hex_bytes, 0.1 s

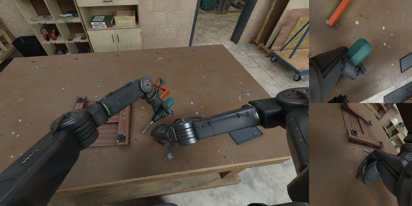R 18 563 266, 1 100 0, -76 1 65, 0, tips 15 35 90, 16 43 91, 6 37 56, -8 35 50, -18 34 45. L 87 531 383, 75 33 -57, 4 -89 -46, 0, tips 12 -37 96, 18 -22 94, 6 -33 64, -8 -32 64, -19 -31 62. Base. Camera 598, 0 76 65, 100 0 0

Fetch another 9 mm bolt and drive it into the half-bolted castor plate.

800800800800800800FFF8008008008008008008008008008008008008008008007E18177D582F7D8818FFF800800800800800800800800800800800800800800800800800800
